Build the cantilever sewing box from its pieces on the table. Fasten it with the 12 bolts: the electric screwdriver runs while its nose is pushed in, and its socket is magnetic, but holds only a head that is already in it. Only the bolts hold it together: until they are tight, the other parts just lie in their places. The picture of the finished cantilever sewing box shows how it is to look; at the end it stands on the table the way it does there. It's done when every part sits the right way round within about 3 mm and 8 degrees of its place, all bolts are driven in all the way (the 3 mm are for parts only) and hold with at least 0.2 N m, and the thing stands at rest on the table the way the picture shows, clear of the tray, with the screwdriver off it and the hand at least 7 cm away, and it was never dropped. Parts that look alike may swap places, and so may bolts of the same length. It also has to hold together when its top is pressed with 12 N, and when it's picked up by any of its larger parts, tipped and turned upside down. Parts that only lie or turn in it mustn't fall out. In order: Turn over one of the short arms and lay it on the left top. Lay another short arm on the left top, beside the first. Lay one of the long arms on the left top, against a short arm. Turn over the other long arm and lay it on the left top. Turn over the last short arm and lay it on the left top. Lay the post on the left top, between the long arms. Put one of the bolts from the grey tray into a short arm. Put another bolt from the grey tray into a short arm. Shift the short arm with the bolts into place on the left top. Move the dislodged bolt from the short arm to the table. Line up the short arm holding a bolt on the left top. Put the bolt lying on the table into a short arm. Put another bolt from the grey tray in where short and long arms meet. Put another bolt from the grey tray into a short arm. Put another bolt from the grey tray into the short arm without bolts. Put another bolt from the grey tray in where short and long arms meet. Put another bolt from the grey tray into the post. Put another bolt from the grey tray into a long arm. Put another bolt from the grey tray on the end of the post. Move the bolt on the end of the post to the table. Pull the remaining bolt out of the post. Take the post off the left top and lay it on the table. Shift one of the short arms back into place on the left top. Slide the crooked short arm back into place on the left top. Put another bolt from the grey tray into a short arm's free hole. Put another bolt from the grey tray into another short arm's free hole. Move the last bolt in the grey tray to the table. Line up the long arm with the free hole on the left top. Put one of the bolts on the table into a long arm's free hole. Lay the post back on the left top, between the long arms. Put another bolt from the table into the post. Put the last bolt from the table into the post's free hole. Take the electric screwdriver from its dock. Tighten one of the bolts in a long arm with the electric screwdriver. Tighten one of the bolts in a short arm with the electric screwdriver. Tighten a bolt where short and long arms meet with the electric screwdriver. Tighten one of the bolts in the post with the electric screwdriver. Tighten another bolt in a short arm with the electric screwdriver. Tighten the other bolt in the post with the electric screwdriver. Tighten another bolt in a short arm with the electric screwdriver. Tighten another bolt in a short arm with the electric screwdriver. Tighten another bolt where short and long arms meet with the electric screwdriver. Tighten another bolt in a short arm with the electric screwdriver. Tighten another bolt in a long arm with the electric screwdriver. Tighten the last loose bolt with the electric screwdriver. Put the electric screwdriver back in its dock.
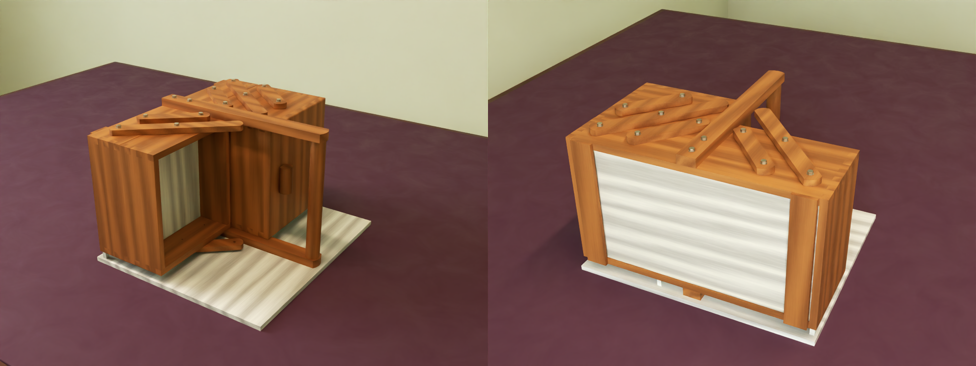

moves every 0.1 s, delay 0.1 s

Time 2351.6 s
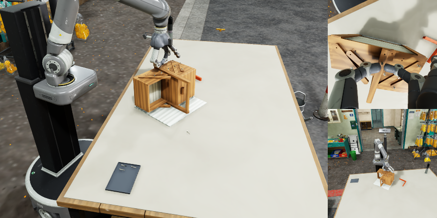C533 R498662600500600501555500584006t500484658i530624657m500513660r470624657e405561586

R500503500
R500504499
R500503500
R500502500
hold
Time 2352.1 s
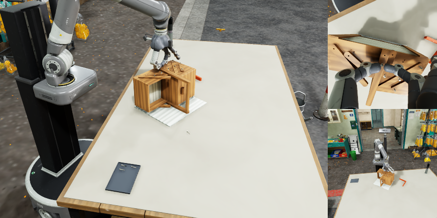C533 R498664600500600501555500583006t500484658i530624657m500513660r470624657e406561586

hold
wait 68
Rt500504500m500496500
Rt500505500m500495500
hold
Rt500499500m500499500
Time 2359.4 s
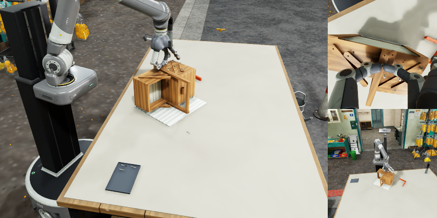C533 R498664600500600501555500583001t500487658i530624657m500511660r470624657e406561586

Rt500500499i500497503m500498499r500497503
Ri500495504r500496504
Ri500494505r500495504
Rt500501500i500494505r500494505
Rr500495504
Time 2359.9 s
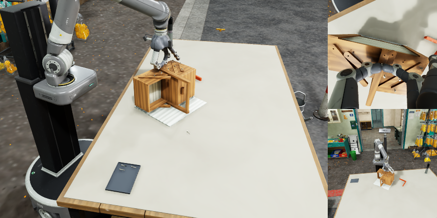C533 R498664600500600501555500583000t500487657i530620660m500509659r470621660e406561586

hold
Ri500498501
Rr500499501
Ri500499501
hold
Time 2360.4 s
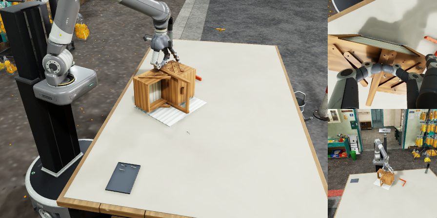C533 R498664600500600501555500583000t500488657i530615664m500508659r470616664e406561586

hold
hold
R500499500
R500497500
R500494500e501494498
